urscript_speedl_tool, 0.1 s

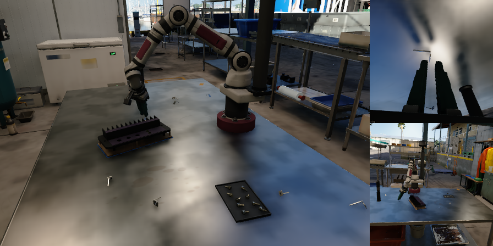R -203 441 1142, 5 90 44, -87 -18 46, 12. Camera 480, -1 40 92, 100 2 0

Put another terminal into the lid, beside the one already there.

speedl(in_tool([0.017, -0.006, 0.030, 0.02, -0.07, 0.00]), a=5)
rq_move(215)
